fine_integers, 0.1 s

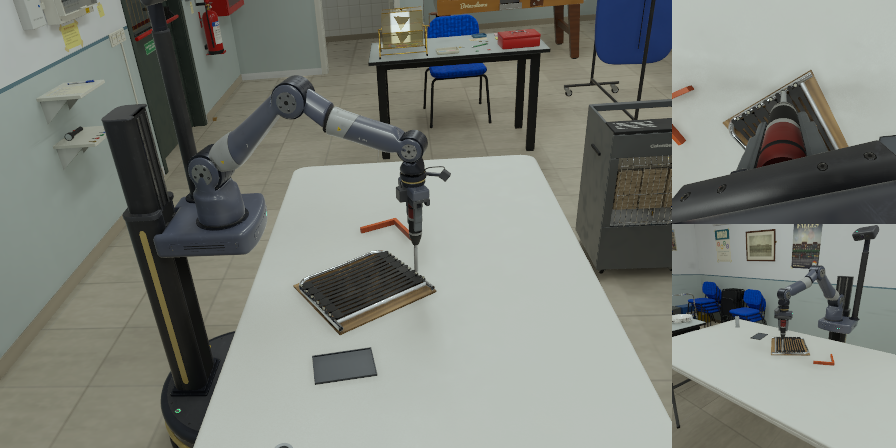R 649 -150 189, -1 0 -100, 36 -93 0, 37. Base. Camera 640 -1583 986, -12 87 -48, 99 9 -10
64936,-14991,18918,30893,5671,-158,3689,0,0,0

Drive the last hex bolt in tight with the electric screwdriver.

65446,-15661,19444,30903,5380,-40,38,-5,-12,-1
